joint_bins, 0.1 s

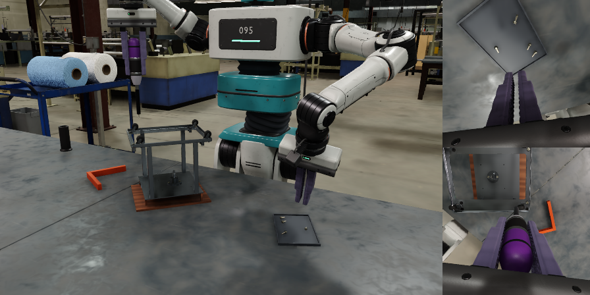R joints 137 35 -125 97 -53 83 9, 449 -197 362, 0 0 -100, 63 -78 0, 32. L joints 82 47 -104 73 -70 85 24, 434 307 78, -38 -18 -91, 7 -98 16, 8. Torso joints 394. Base. Camera 1268 562 459, -83 -48 -29, -50 86 0

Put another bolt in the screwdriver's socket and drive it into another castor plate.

126 132 126 128 125 128 125 45 126 124 126 122 126 128 137 18 128 128 128 128
